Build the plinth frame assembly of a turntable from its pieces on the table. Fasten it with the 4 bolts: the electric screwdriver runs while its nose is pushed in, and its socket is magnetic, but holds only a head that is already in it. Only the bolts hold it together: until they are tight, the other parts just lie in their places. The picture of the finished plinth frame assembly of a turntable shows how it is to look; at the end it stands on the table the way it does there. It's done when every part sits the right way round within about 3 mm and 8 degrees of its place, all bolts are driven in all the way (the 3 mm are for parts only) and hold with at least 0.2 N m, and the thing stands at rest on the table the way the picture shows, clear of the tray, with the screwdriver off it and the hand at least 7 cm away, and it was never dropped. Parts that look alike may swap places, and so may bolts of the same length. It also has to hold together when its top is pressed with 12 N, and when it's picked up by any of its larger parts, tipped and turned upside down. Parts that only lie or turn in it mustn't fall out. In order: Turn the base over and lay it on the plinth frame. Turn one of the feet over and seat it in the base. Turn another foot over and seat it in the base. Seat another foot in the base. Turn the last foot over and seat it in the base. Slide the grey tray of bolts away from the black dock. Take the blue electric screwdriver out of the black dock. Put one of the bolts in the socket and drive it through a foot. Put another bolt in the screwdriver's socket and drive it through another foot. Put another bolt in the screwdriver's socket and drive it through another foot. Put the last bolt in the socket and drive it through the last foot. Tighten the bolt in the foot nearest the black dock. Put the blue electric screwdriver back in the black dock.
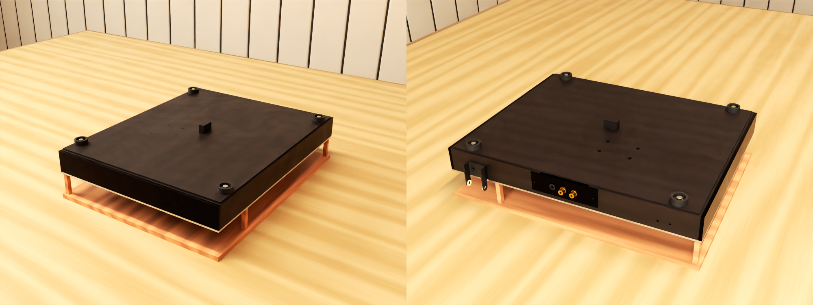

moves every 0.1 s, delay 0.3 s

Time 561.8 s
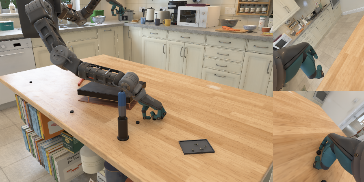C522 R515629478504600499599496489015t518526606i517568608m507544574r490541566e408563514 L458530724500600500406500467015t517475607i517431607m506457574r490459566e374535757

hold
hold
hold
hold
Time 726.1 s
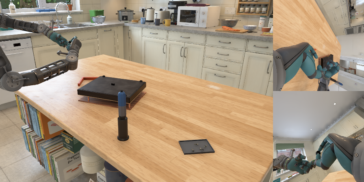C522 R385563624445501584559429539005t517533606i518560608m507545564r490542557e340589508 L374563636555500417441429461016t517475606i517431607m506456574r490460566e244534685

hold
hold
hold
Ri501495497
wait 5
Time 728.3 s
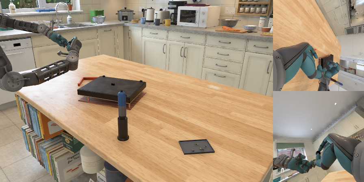C522 R386564622445502583557429540005t517532606i518560608m507545564r490542557e342589506 L374564637555500417441429461016t517475606i517431607m506456574r490460566e244534685

R515512464488494485500e527484466
R515513463488494485500
R516513461488494485500
R516512460488494485500
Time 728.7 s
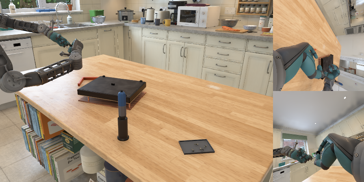C522 R390568610442522579543426552005t517532607i518560608m507545564r490542557e350586495 L374564637555500417441429461016t517475606i517431607m506456574r490460566e244534685

R517511461488494485500i501496498e521478472
R517512462488494485500
R516513462488494485500
R515513463488494485500
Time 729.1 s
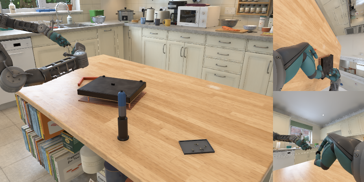C522 R397574594444547568523430567005t517532607i518560608m507545564r490542557e359579483 L374564637555500417441429461016t517475606i517431607m506456574r490460566e244534685

R515513464488493485500
R516513463488494485500
R516513463488494485500
R515514463488494485500e509478481
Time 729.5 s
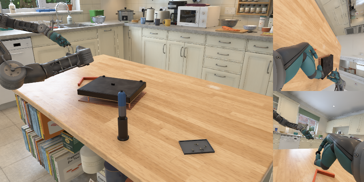C522 R404580578451568554503439579005t517532607i518560608m507545564r490542557e365570473 L374564637555500417441429461016t517475606i517431607m506456574r490460566e244534685

R514514465488494485500
R515514465487494485500
R515514464487494485500
R516514463488494485500
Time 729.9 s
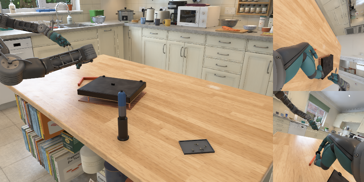C522 R410586564462584539486453587005t517532607i518560608m507545564r490542557e369562465 L374564637555500417441429461016t517475606i517431607m506456574r490460566e244534685

R515514464488494485500
R512515466488495486500
R509515471490495487500
R506515476492496490500
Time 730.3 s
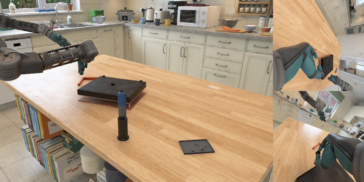C522 R418593546481596519469475592005t517532607i518560608m507545564r490542557e371554459 L374564637555500417441429461016t517475606i517431607m506456574r490460566e244534685

R504514483494497493500
R502512490 L500500500
R501508495499499498500
hold
